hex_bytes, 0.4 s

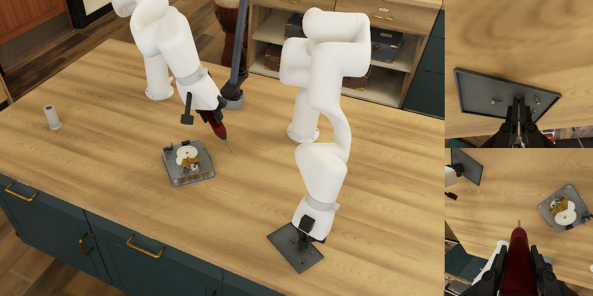R -31 675 880, 33 93 13, -87 26 41, 36. L 238 947 631, -15 97 -19, 78 0 -62, 2. Camera 1739, 0 68 74, 100 0 0

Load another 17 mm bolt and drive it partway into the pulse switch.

800800800800800800C577957F569282B7FA8C3FFF
